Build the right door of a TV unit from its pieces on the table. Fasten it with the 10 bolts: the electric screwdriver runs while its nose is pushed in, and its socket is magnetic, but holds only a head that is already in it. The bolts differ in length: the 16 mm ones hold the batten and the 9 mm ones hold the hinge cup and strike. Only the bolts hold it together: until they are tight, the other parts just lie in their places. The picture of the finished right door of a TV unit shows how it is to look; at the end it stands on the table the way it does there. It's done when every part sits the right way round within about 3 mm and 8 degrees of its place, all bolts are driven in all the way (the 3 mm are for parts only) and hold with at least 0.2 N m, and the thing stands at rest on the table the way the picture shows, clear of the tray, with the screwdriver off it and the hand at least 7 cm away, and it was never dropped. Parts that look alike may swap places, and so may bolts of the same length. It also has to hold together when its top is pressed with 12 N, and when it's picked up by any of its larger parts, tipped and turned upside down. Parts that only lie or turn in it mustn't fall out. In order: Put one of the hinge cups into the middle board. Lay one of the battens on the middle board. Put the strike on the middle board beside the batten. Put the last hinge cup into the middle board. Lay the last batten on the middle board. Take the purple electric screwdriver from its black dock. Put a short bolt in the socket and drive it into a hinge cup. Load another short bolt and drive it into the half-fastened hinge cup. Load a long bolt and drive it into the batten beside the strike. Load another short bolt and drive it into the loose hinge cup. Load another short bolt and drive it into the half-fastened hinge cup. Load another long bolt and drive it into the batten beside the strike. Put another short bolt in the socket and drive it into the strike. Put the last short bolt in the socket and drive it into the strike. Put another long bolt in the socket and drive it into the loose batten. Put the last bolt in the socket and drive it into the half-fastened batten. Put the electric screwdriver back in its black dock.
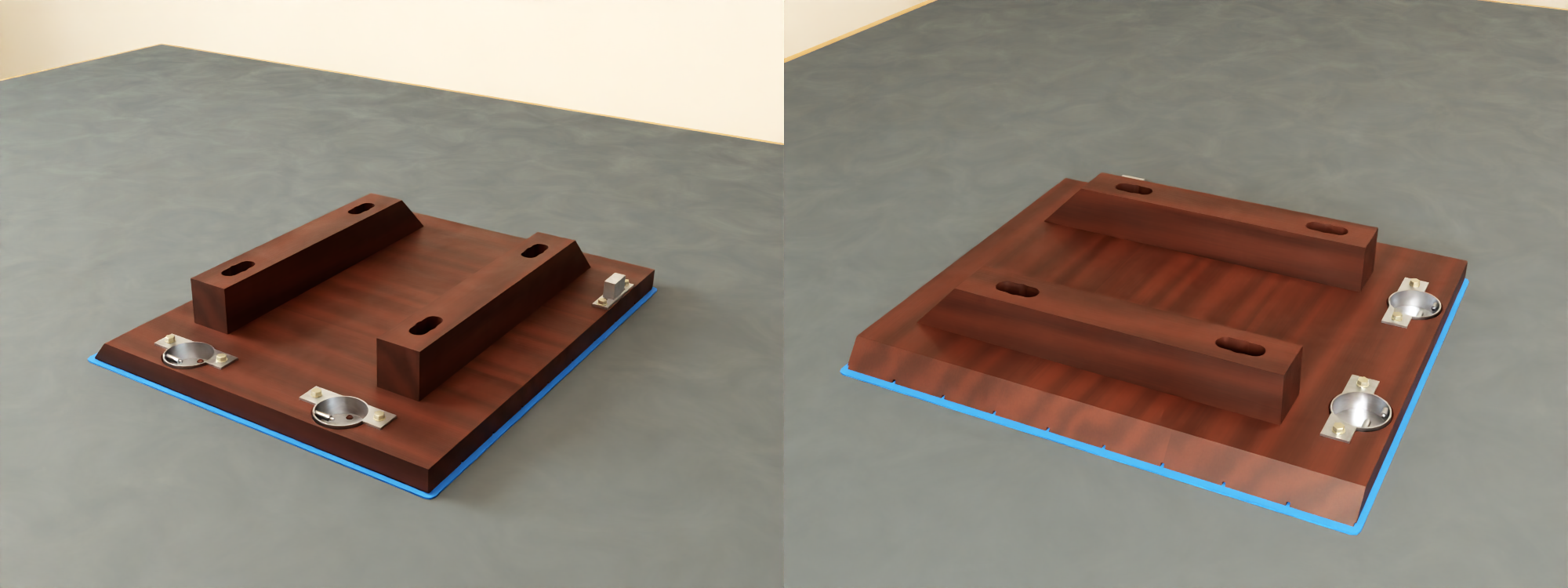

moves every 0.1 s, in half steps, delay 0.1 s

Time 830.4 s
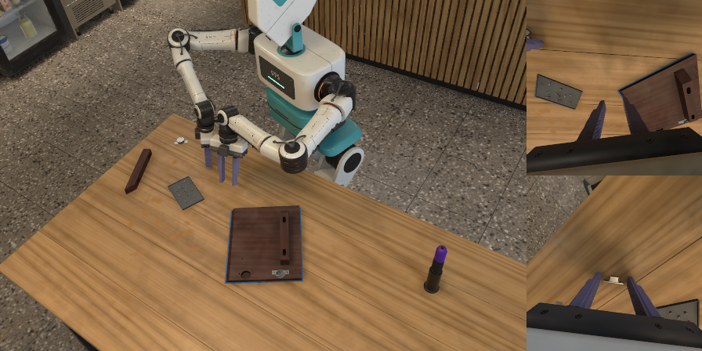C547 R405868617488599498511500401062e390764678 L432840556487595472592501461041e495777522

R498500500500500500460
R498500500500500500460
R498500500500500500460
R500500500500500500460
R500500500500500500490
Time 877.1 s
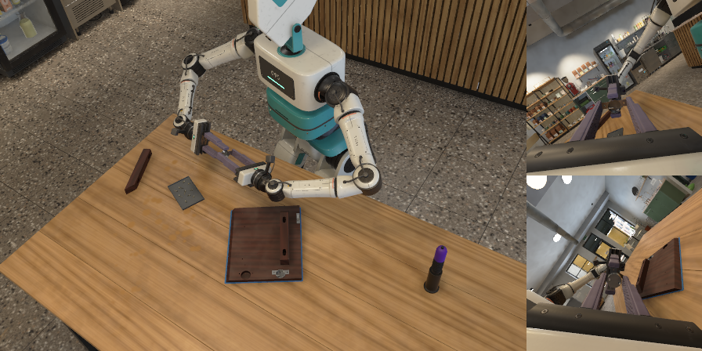C547 R432817571567496426472591469047e396803693 L433817571433503574569542560056e552800514

hold
R495500505
R481502520
R466504537
R453506550500500502500
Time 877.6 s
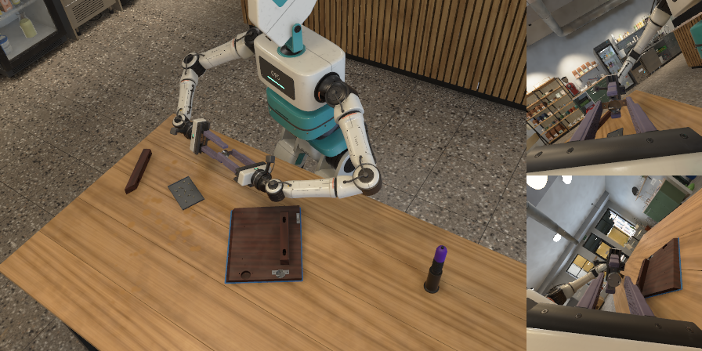C547 R430817572567496426472591470047e396803694 L433817571433503574569542560056e552800514

R439510555502500507500 L501502494496500499500
R427518548508504516500 L502512476487500493500
R418524540514506526504 L503520453478500489500
R414532533521508534500 L505530429469502482500
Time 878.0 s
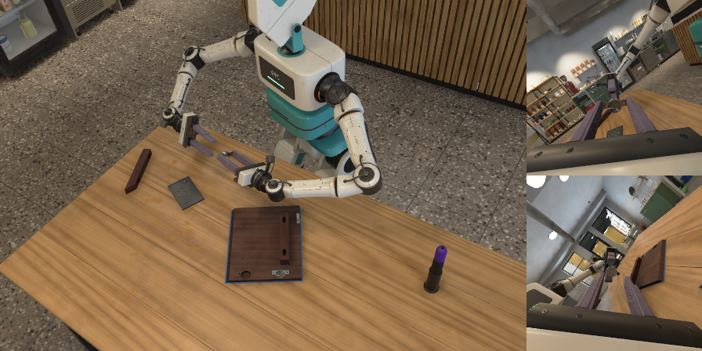C547 R417820583566502425466590472047e396799703 L433818569433508574569543558056e552798513

R412534532524508539500e490446514 L507536413464502479500
R411536534526506539500 L509538405461502476500
R409536536526506539504 L511540402459504476500
R407538535526506539500 L512538400459504476500
